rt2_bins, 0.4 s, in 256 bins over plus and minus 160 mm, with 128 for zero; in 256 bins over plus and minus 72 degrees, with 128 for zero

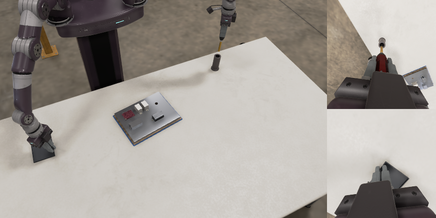R 496 -419 34, 18 18 -97, 69 -72 0, 7. L 327 566 261, -1 1 -100, 81 -58 -1, 30. Base. Camera 1300 -242 1193, -55 27 -79, 42 91 2

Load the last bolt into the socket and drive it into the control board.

0 126 127 127 123 134 128 227 128 128 128 128 128 128 200 128 128 128
